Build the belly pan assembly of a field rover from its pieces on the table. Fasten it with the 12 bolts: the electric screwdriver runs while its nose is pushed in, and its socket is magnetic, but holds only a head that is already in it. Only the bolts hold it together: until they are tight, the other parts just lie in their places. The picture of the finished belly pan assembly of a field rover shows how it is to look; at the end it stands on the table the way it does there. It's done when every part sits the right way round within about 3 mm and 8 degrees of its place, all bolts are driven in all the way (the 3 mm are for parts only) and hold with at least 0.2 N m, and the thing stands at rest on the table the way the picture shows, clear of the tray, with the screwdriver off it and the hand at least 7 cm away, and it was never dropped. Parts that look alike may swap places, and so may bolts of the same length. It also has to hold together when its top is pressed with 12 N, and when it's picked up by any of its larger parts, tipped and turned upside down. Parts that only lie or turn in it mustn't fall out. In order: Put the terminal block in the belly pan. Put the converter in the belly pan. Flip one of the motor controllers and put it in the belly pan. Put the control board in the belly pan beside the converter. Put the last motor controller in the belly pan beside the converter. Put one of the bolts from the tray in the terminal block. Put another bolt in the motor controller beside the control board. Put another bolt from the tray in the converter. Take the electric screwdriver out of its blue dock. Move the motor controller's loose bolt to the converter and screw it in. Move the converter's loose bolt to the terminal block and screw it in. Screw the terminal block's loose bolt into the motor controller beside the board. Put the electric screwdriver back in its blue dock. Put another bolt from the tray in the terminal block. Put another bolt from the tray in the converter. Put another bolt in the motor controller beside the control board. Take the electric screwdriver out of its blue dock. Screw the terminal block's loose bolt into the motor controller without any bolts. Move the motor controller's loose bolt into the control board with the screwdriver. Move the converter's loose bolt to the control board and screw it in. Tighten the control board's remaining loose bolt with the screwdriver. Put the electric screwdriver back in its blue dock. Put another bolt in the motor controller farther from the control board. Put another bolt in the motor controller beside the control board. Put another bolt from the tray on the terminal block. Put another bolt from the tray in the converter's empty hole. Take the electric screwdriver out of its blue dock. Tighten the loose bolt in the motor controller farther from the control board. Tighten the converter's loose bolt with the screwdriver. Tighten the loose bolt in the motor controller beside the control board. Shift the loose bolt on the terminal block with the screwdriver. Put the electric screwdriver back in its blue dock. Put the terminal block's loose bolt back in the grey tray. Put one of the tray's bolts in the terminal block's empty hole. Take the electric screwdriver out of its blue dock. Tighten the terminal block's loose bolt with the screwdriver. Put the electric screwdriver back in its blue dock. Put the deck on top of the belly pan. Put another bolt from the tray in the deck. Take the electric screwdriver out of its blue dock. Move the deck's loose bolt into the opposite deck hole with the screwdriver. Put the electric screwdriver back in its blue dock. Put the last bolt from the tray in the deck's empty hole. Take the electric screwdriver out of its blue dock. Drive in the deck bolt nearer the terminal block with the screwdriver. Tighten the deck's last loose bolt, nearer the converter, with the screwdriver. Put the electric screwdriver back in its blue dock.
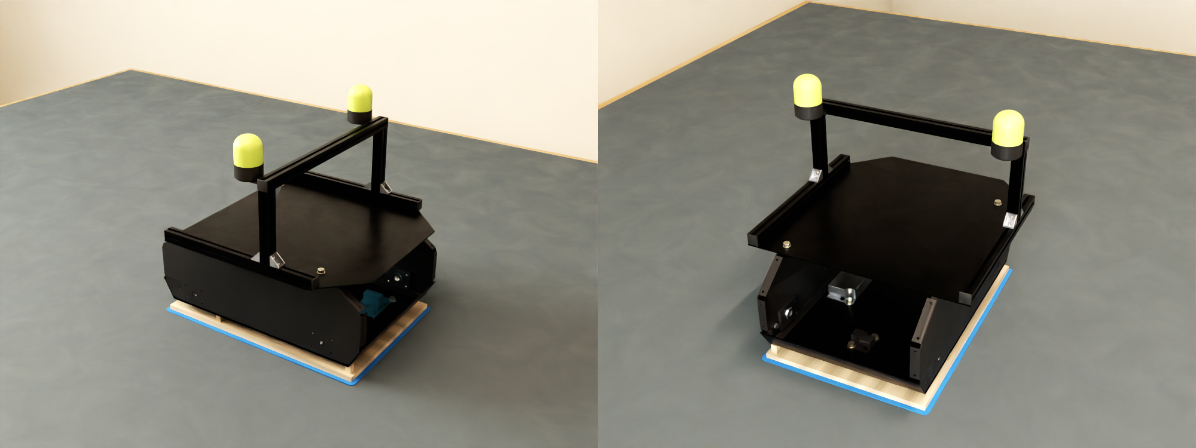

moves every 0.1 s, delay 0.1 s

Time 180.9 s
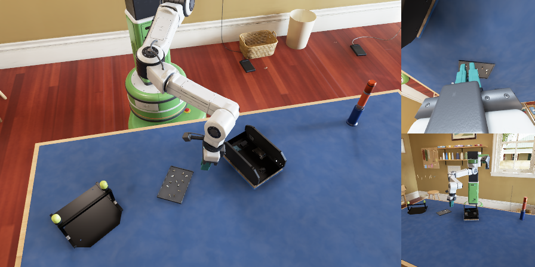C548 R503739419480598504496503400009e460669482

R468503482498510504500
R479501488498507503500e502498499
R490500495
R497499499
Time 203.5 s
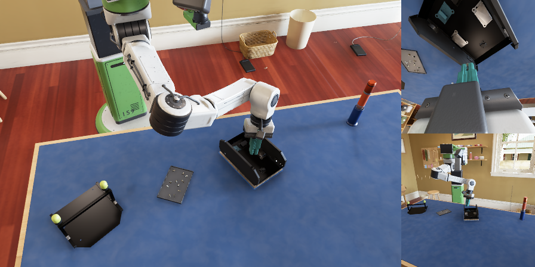C548 R554731433496597478599506509005e485651403

R522535503495484495500
R509543501
R501540500499499499500
R500530499
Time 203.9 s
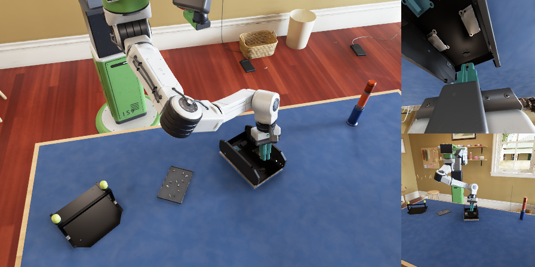C548 R564744434509596472594501533005e491659407

R500517500
hold
R499501500
hold
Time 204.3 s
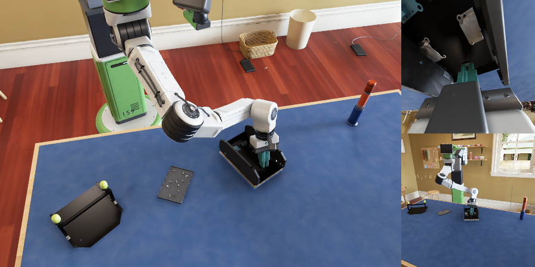C548 R564753434509596472594501533005e491665409

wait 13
R500501500
R500504501
R500506501
R500505500500500499500
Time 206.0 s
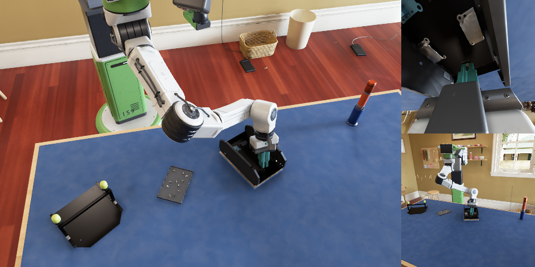C548 R564754434509596472594501533005e491665409

R500503500
R500502500
R500502500
hold
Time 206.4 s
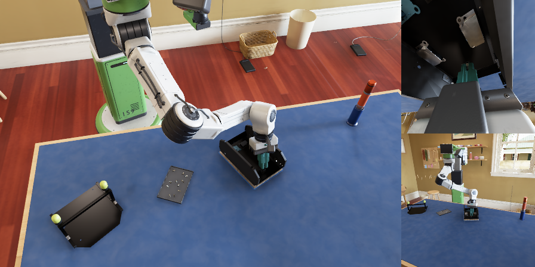C548 R564756434510595472594500533005e491667409

hold
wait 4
R499501500
hold
R500501500
